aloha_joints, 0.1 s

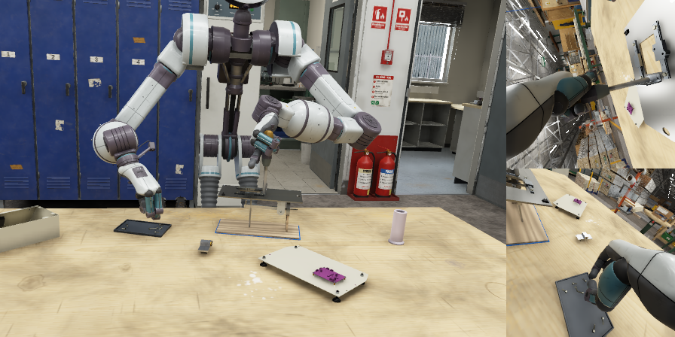R joints 28 36 -6 98 53 -69 -14, 664 -339 47, -5 11 -99, 90 43 0, 0, tips 24 45 133, 27 71 135, 8 54 93. L joints 62 33 -67 120 -13 -74 -2, 713 40 258, 77 49 -40, -55 83 -6, 0, tips 85 -118 98, 31 -40 86, 8 -44 69. Torso joints 519. Base. Camera 1966 -312 532, -95 20 -24, 19 98 6
[1.079, 0.580, -1.172, 2.102, -0.233, -1.295, -0.034, 0.00, 0.085, -0.118, 0.098, 0.031, -0.040, 0.086, 0.008, -0.044, 0.069, 0.483, 0.626, -0.112, 1.714, 0.932, -1.203, -0.249, 0.00, 0.024, 0.045, 0.133, 0.027, 0.071, 0.135, 0.008, 0.054, 0.093, 0.519, 0.000, 0.000, 0.000]

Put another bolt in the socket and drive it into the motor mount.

[1.080, 0.580, -1.170, 2.103, -0.229, -1.295, -0.033, 0.00, 0.083, -0.118, 0.098, 0.031, -0.041, 0.080, 0.007, -0.049, 0.068, 0.482, 0.627, -0.111, 1.715, 0.932, -1.203, -0.249, 0.00, 0.024, 0.046, 0.133, 0.027, 0.070, 0.136, 0.008, 0.054, 0.093, 0.519, 0.000, 0.000, 0.000]
